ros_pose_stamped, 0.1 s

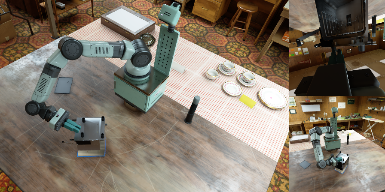R 486 -14 213, -28 93 -24, -96 -29 -3, 6. Camera 862 542 1198, -58 -33 -75, -59 80 10
pose: {position: {x: 0.4856, y: -0.0142, z: 0.2130}, orientation: {x: -0.638, y: 0.461, z: 0.488, w: 0.376}}
gripper: {position: 0.0060}

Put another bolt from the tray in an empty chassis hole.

pose: {position: {x: 0.4861, y: -0.0152, z: 0.2099}, orientation: {x: -0.636, y: 0.460, z: 0.491, w: 0.378}}
gripper: {position: 0.0001}
